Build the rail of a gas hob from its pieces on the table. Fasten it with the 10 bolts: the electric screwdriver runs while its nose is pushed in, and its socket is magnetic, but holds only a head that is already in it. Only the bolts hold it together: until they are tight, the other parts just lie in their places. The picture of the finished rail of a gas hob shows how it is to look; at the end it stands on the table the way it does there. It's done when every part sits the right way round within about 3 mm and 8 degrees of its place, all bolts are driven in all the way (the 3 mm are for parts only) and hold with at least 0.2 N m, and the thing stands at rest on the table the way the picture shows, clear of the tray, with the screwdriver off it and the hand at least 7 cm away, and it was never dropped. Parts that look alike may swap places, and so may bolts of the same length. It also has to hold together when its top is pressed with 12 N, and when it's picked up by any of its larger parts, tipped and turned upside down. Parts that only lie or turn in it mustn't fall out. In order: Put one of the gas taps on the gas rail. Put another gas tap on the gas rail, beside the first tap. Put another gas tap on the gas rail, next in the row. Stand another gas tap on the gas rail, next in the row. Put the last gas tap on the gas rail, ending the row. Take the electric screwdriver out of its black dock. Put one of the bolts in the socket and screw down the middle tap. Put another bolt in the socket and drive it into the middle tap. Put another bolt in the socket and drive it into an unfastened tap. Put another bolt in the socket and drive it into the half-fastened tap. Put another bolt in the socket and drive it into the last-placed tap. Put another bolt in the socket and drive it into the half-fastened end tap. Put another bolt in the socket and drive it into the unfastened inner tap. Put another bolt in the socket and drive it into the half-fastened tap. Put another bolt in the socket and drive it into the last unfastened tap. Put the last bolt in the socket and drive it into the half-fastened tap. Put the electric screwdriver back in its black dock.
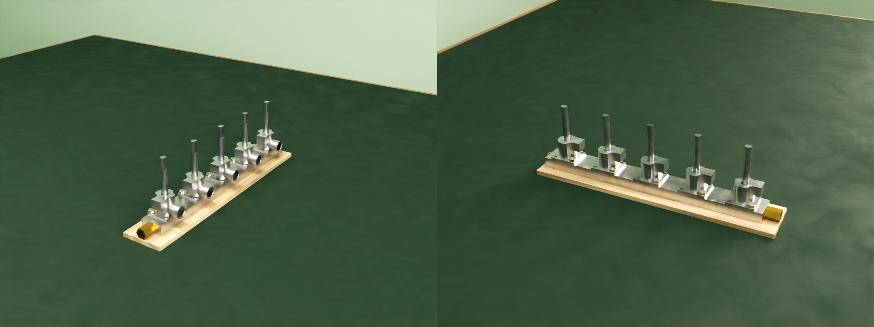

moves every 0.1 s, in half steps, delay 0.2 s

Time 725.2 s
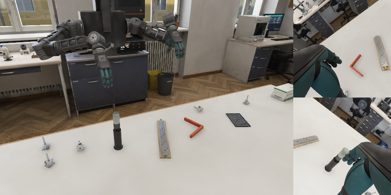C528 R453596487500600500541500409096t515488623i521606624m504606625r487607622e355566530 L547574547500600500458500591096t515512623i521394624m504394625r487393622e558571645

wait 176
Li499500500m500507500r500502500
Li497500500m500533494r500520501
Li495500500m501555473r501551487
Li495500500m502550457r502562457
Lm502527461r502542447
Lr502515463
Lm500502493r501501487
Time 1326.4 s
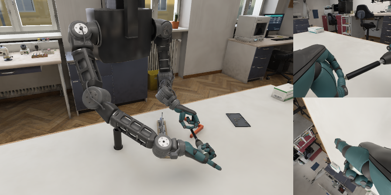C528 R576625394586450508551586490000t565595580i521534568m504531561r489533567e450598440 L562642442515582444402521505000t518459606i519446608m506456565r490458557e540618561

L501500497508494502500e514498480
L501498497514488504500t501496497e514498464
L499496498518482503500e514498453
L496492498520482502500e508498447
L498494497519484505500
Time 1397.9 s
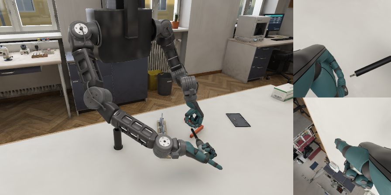C528 R577625395586450510550586490000t565595580i522533567m505531561r489532565e451598440 L561642448457581460411455502000t518460606i519447607m506457571r490459563e561613557

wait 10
L500500500500502500500
L499498503499508498500t500501500i500499500m500500501r500500501
R501498502 L502496508496516498500t500503500i500496500m500500502r500501502
R496494514496498498500 L501498513493530495500t500505500i499495500m500500502r500501503
R491490528490494494500 L501498518490542494500i499495501m500500502
R480486549481488490500 L500498523487550494500m500500502r500500501
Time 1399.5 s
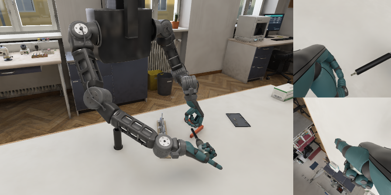C528 R576624397585449512552585489000t565595580i522533567m505531561r489532566e450599441 L561642450453581465412457519000t518463606i519443607m506457573r490460566e563611561

R471478570473484485500 L501496522487554494500
R465472583467480482500 L501494522487554494500
R463468588466480481500 L500494523487554494500
R463466588466480481500e454522520 L500496523486554492500e546458536
R464468590466478481500 L499496526486554492500
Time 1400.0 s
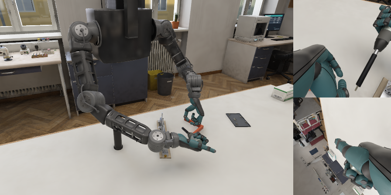C528 R569618416575445537564573477000t565595580i522533567m505531561r489532565e439607447 L560641456445581480427466560001t518465606i518441608m507457574r490460566e574603572

R468468588466478481500 L499494526487554494500
R472468588466478481500 L498494524489554493500
R469470587465478479500 L497494523489554493500
R465470587465478479500e471506510 L499494522487554494500
R463468588466480481500 L500496523487554494500
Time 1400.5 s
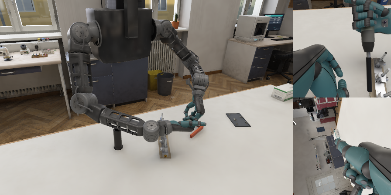C528 R559610441555451567581551471000t565595580i522533567m505531560r489532565e430611452 L560639464446584498464479591001t518465606i518441608m507457574r490460566e585592578

R464466590464480482500 L498498524487554494500
R470466591464478482500 L496496525487554494500
R472468592466478481500 L498496524488554491500
R472468595466478481500e487498494 L498496524488556491500
R466468598464480482500 L496496525487556494500
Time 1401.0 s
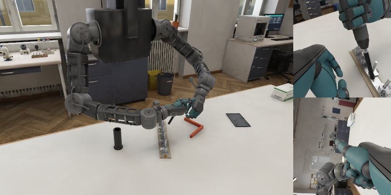C528 R549602466533469589593526475000t565596580i522533567m505531560r489532565e423612453 L560638471455588513512492599001t518465606i518441608m507457574r490460566e589587578

R463468593464480482500 L495494524487552494500
R462474587466480481500 L497494523489548493500
R464492569472484484500 L498496517493536495500
R466512550481488490500 L497498511496524498500
R474532527490492494500
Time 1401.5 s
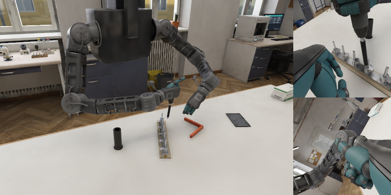C528 R539597491513494599599503487000t565596580i522533567m505531560r489532565e419611452 L559637477468592521554499584001t518465606i518441608m507457574r490460566e591586575

R483544510e487502510
R492536502 L501500502500500500500
R497522499497500499500
R499510498
hold
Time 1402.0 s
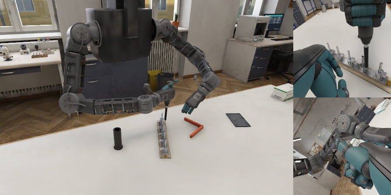C528 R535606494510498599600500490000t565596580i522533567m505531560r489532565e416612454 L559637478469593522558500581001t518465606i518441608m507457574r490460566e591586575

R500500500498500501500
hold
hold
hold
hold
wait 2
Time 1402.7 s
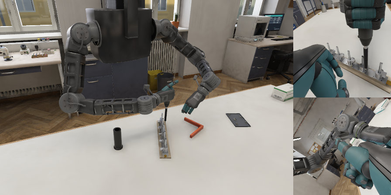C528 R535606494510499600600500490000t565596580i522533567m505531560r489532565e416612454 L559637478469593522558500582001t518465606i518441608m507457574r490460566e591586575

hold
hold
hold
hold
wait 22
R499502498
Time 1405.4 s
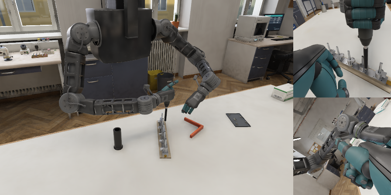C528 R535606494510499600600500490000t565596580i522533567m505531560r489532565e416612454 L559637478469593522558500582001t518465606i518441608m507457574r490460566e591586575

R495506496499500498500
R494508497
R492508498498500497500
R495508496
R497510495499500498500
R498510497
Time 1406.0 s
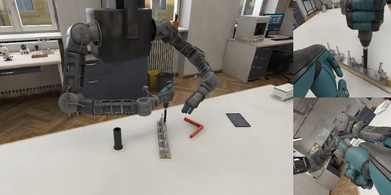C528 R533608493510499599599498490000t565596580i522533567m505531560r489532565e414612455 L559637478469593522558500582001t518465606i518441608m507457574r490460566e591586575

R498510497502500499500
R499510498
R499510498
R499508498
R498506497
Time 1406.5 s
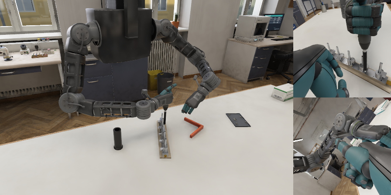C528 R533611493510497599599498490000t565596580i522533567m505531560r489532565e414613457 L559637478469593522558500582001t518465606i518441608m507457574r490460566e591586575

R497504495
R497504495
R498504497
R499506498
hold
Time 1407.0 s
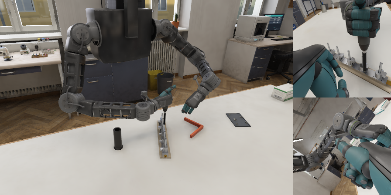C528 R532613492510497599599498490000t565596580i522533567m505531560r489532565e414613457 L559637478469593522558500582001t518465606i518441608m507457574r490460566e591586575

R500504500
hold
hold
hold
hold
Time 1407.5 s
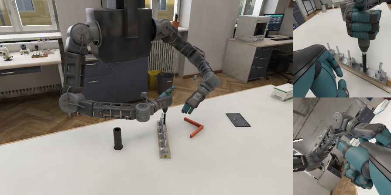C528 R532614492510497599599497490000t565596580i522533567m505531560r489532565e414613458 L559637478469593522558500582001t518465606i518441608m507457574r490460566e591586575

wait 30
R501500502497500502500
R506502506495500503500
R507504508493500504500
R507506505
R505506504495500503500
R502508503
R500508500
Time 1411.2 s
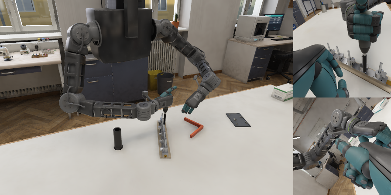C528 R533615493510500600600499490000t565596580i522533567m505531560r489532565e415613457 L559637478469593522558500582001t518465606i518441608m507457574r490460566e591586575

R502510499
hold
R499510498
hold
hold
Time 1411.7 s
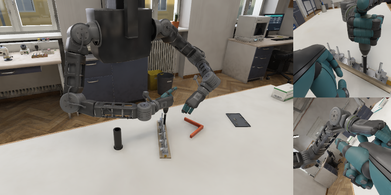C528 R534616494510502600600500490000t565596580i522533566m505531560r489532566e415613457 L559637478470593522558500582001t518465606i518441608m507457574r490460566e591586575

hold
R499508498
R498508497
hold
R498508497
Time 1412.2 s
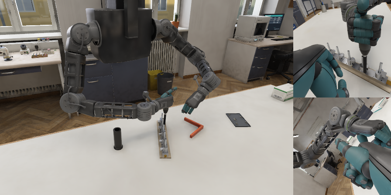C528 R534617494510502599600500490000t565596580i522533566m505531560r489532566e415613457 L559637478469593522558500582001t518465606i518441608m507457574r490460566e591586575

R499510498
hold
hold
hold
hold
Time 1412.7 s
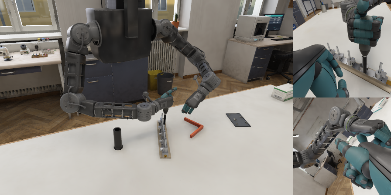C528 R534617494510502600600500490000t565596580i522533566m505531560r489532566e415613457 L559637478469593522558500582001t518465606i518441608m507457574r490460566e591586575

R499508498
hold
hold
R499508498
hold
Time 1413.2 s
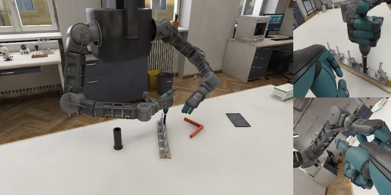C528 R534617494510502599600500490000t565596580i522533566m505531560r489532566e415613457 L559637478469593522558500582001t518465606i518441608m507457574r490460566e591586575

R499510498
hold
hold
R499508498
hold
